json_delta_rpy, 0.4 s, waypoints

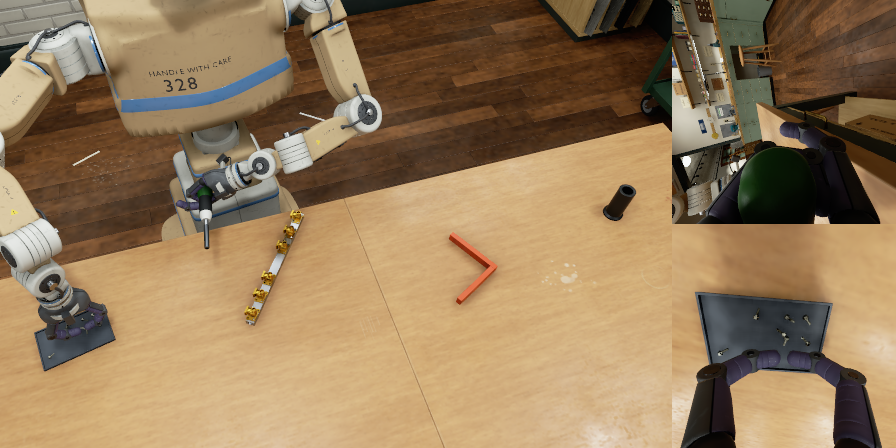R 462 -420 23, 0 0 -100, -13 99 0, 6, tips 0 -12 130, 0 11 130. L 242 -152 67, -22 -88 -43, 11 41 -90, 0, tips 0 3 140, 0 19 69. Base. Camera 1150 -151 1131, -54 24 -81, 40 92 1

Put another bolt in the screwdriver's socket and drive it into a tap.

{"right": {"position": {"x": -0.7, "y": 0.7, "z": -0.3}, "rotation": {"roll": 0.1, "pitch": 0.1, "yaw": -1.8}, "grip": 0.06, "thumb": {"thumb_x": 0.0, "thumb_y": 0.2, "thumb_z": 0.0}, "index": {"index_x": 0.0, "index_y": 1.3, "index_z": 0.1}}, "left": {"position": {"x": 0.0, "y": -0.1, "z": 0.4}, "rotation": {"roll": 0.3, "pitch": -0.3, "yaw": 0.0}, "thumb": {"thumb_x": 0.0, "thumb_y": -6.5, "thumb_z": -1.6}, "index": {"index_x": -2.0, "index_y": -29.5, "index_z": -48.3}}, "base": {"forward": 0.0, "left": -0.2, "turn_left": 0.0}}
